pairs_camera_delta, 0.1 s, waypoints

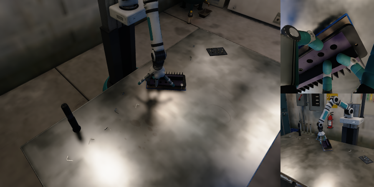R 109 -83 1258, 2 54 84, 8 -84 53, 35, tips 0 -25 132, 112 -36 129, 15 21 133, -15 21 133, -113 -36 129. Base. Camera 973, -1 -65 -76

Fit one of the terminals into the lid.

position x=+55 y=+4 z=-5 grip=+1 thumb thumb_x=+0 thumb_y=+1 thumb_z=+0 index index_x=+0 index_y=+0 index_z=+0 middle middle_x=+0 middle_y=-1 middle_z=+0 ring ring_x=+1 ring_y=-1 ring_z=-1 little little_x=+0 little_y=+0 little_z=+0
